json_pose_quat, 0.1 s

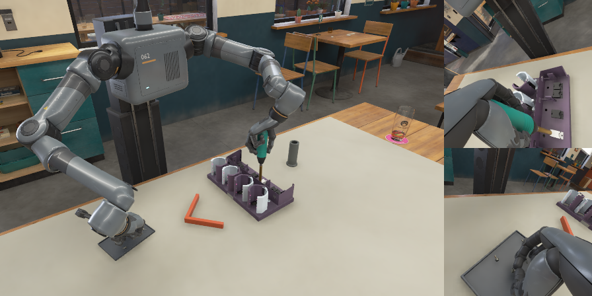R 380 -406 18, -22 -13 -97, -29 95 -7, 0, tips 17 39 107, 24 51 109, 6 44 68, -13 42 60. L 537 90 172, 14 -2 -99, 86 50 11, 28, tips 17 -25 123, 26 -71 124, 6 -69 124, -14 -43 56. Base. Camera 1042 -695 731, -57 64 -51, 75 66 -1
{"right": {"position": [0.380, -0.406, 0.018], "rotation": [0.122, 0.141, -0.981, 0.051], "gripper": 0.000, "thumb": [0.017, 0.039, 0.107], "index": [0.024, 0.051, 0.109], "middle": [0.006, 0.044, 0.068], "ring": [-0.013, 0.042, 0.060]}, "left": {"position": [0.537, 0.090, 0.172], "rotation": [0.067, 0.502, 0.862, 0.026], "gripper": 0.028, "thumb": [0.017, -0.025, 0.123], "index": [0.026, -0.071, 0.124], "middle": [0.006, -0.069, 0.124], "ring": [-0.014, -0.043, 0.056]}, "base": [0.000, 0.000, 0.000]}

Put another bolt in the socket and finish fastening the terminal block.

{"right": {"position": [0.382, -0.401, 0.027], "rotation": [0.142, 0.099, -0.983, 0.062], "thumb": [0.018, 0.040, 0.106], "index": [0.024, 0.048, 0.107], "ring": [-0.013, 0.041, 0.061]}, "left": {"position": [0.536, 0.089, 0.170], "gripper": 0.012, "thumb": [0.019, -0.052, 0.114], "index": [0.027, -0.057, 0.121], "middle": [0.005, -0.058, 0.120], "ring": [-0.013, -0.042, 0.057]}}
